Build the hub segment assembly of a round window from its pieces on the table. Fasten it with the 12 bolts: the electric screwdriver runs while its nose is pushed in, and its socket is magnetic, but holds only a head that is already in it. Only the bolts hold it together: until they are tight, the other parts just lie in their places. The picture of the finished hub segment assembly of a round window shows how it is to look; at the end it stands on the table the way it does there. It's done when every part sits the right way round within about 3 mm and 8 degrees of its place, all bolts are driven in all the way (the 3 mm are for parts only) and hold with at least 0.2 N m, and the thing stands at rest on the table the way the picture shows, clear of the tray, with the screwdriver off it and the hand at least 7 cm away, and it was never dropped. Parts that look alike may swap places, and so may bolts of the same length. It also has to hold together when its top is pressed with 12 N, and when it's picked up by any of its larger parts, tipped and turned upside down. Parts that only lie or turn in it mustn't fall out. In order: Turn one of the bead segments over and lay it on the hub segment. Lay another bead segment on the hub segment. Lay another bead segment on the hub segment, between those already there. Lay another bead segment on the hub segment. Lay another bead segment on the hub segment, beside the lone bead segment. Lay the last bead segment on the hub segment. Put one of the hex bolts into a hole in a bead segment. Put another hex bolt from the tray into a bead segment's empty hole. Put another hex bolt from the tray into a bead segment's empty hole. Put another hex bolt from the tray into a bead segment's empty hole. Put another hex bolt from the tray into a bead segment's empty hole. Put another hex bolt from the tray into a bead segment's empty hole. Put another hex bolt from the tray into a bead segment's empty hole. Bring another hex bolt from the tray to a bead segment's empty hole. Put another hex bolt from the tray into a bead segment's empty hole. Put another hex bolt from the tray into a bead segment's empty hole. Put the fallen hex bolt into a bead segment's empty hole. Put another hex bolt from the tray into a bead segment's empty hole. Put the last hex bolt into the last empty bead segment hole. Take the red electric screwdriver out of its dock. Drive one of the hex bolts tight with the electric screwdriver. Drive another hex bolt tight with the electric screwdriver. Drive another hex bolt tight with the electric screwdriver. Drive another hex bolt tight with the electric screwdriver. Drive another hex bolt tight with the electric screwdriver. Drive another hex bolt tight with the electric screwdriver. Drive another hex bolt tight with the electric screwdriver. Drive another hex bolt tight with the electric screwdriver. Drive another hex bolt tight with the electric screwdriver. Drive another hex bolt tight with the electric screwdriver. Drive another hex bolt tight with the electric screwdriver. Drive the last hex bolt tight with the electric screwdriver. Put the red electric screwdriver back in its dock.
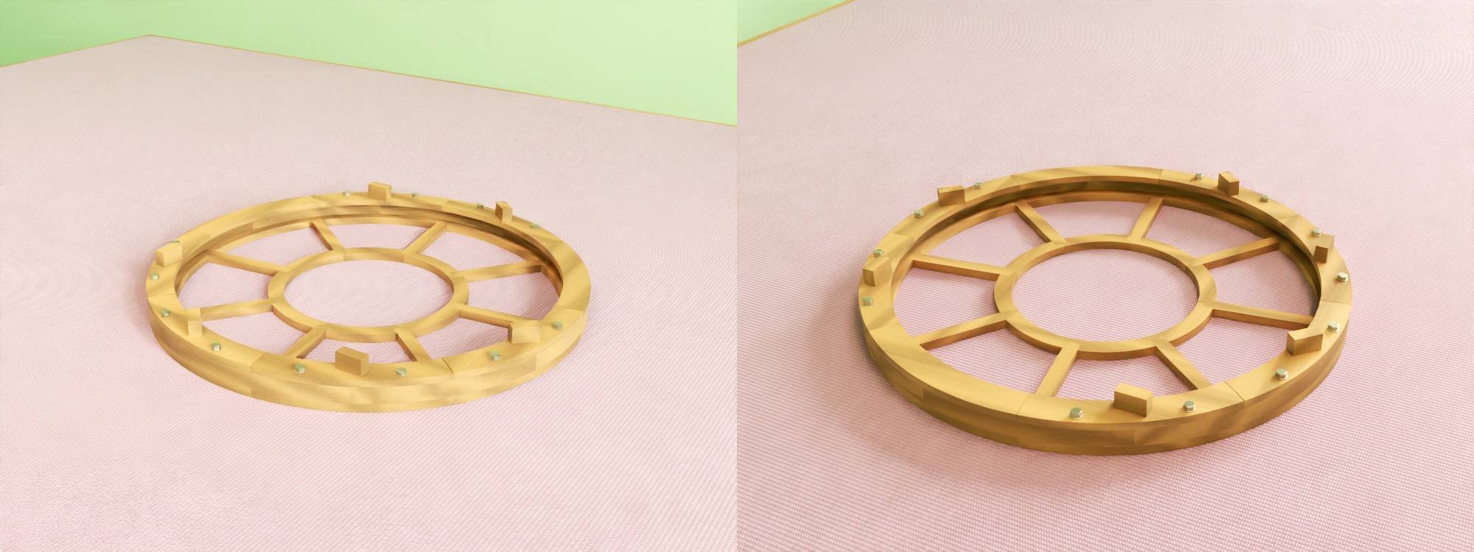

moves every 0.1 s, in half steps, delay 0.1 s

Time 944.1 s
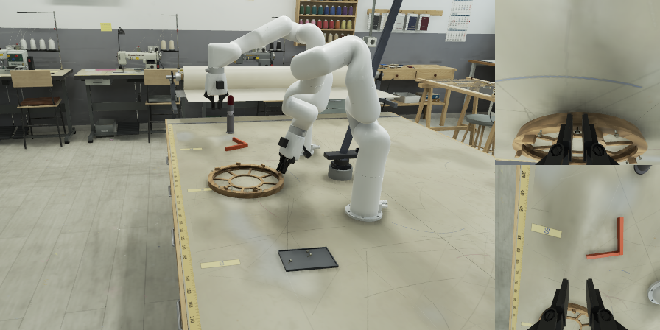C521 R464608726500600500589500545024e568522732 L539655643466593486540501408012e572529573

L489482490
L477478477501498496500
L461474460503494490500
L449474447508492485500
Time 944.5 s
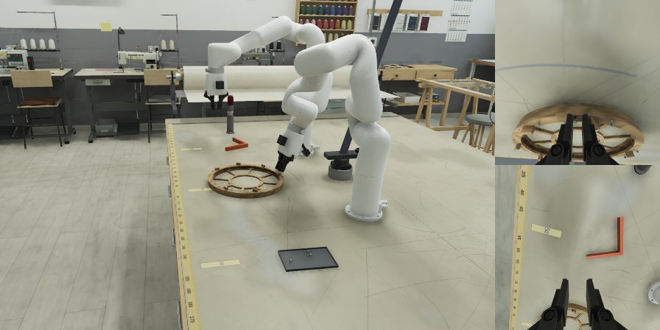C521 R464608726500600500589500545024e568522732 L536651640467593486540501408012e577527570

L445478432509490481500
L444482424509490481500
L449484416511490479500
L453488417511490479500
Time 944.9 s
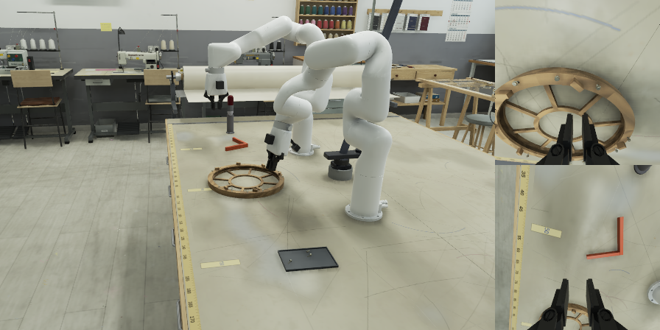C521 R464608726500600500589500545024e568522732 L525646627479597490546501411012e588523567

L455490413511490481500
L456490405510488483500
L464492410510490483500
L462494404513490482500
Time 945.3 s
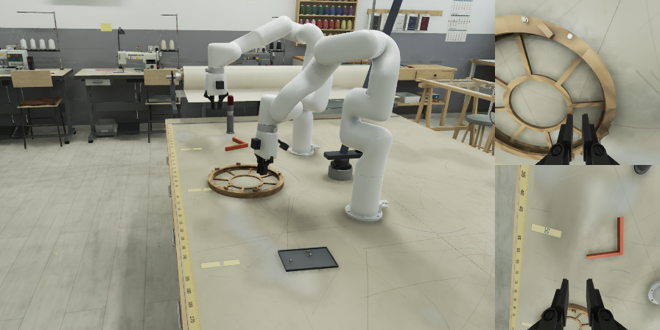C521 R464608726500600500589500545024e568522732 L516644608493600497553501415012e595522570

L470496405513490482500
L477498402513490482500
L485498403513490482500
L487496401512488483500
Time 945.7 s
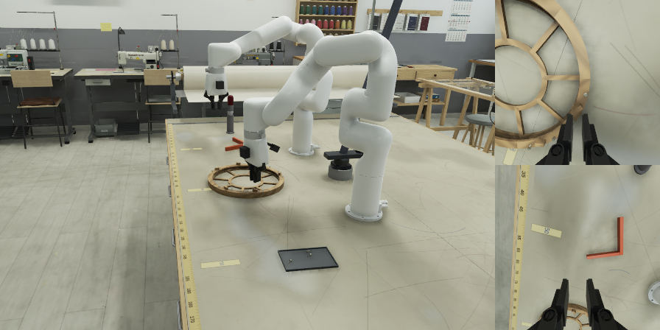C521 R464608726500600500589500545024e568522732 L509643588507600506559501419012e590522563

L493496404512490483500
L497496399513490482500
L505496400513490482500
L509498402514488484500
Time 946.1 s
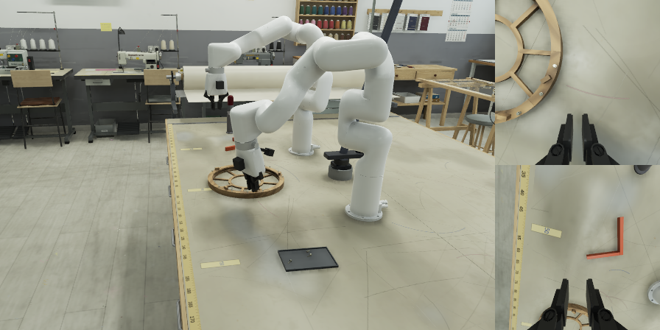C521 R464608726500600500589500545024e568522732 L507642567518597516565501424012e585524554

L515500403514488484500e484516439
L523500406517490482500
L529498407517490482500
L535502406516490484500
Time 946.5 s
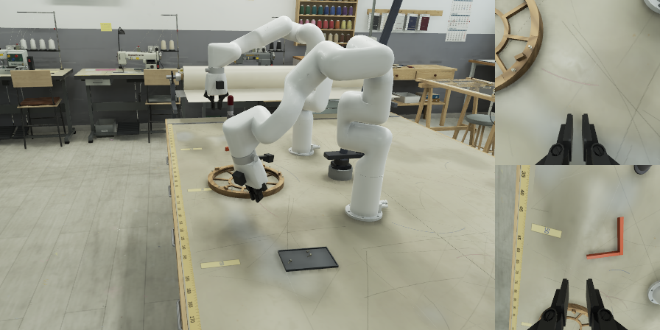C521 R464608726500600500589500545024e568522732 L510642546528592529571501430012e582527542

L540506411516490484500
L548508410516488484500
L552510412518488484500
L551510418518488484500
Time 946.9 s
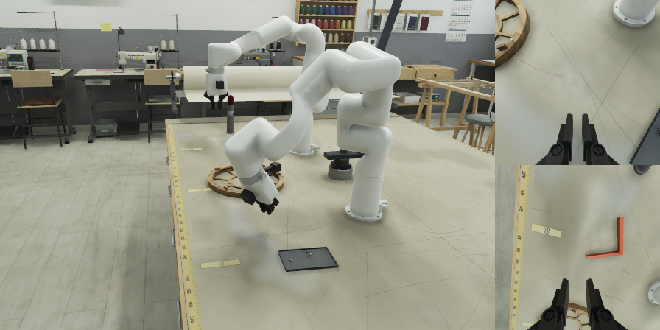C521 R464608726500600500589500545024e568522732 L519643526535584542577500436012e581531531

L557512423518490484500
L562510426520490485500
L566514432522488485500
L565520436522488485500
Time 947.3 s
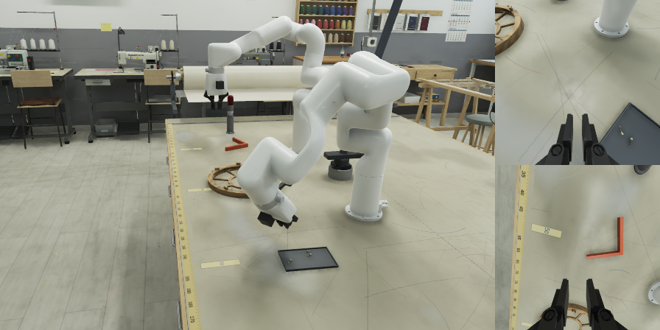C521 R464608726500600500589500545024e568522732 L531645509539573556582500443012e581538519

L558524447520490487500
L546524462518490488500
L529522476511494491500
L516518488
